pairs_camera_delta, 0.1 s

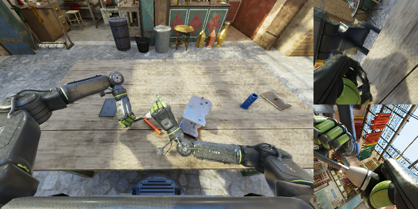R -9 2 531, -26 -63 73, -55 -52 -65, 0, tips 15 43 122, 21 49 125, 4 44 121, -12 47 122, -27 89 109. L -124 94 562, 44 64 63, 6 -72 69, 0, tips 18 -39 106, 20 -52 108, 6 -45 63, -10 -43 56, -22 -41 51. Base. Head 0 50. Camera 575, 0 -64 -77

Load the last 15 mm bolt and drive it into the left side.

R: position x=+0 y=+0 z=-1 rotation rx=-0.3 ry=+0.0 rz=-0.1 thumb thumb_x=+6 thumb_y=+21 thumb_z=-9 index index_x=-3 index_y=-27 index_z=-16 middle middle_x=+0 middle_y=-1 middle_z=+0 ring ring_x=+0 ring_y=+0 ring_z=+0 little little_x=+0 little_y=+0 little_z=+0 | L: position x=+1 y=+0 z=-1 rotation rx=-4.3 ry=+1.5 rz=+2.2 thumb thumb_x=+1 thumb_y=-4 thumb_z=-2 index index_x=+0 index_y=+5 index_z=-3 middle middle_x=+0 middle_y=+0 middle_z=+1 ring ring_x=+0 ring_y=+0 ring_z=+0 little little_x=+1 little_y=+0 little_z=+0 | base forward=+0 left=+0 turn_left=+0.0
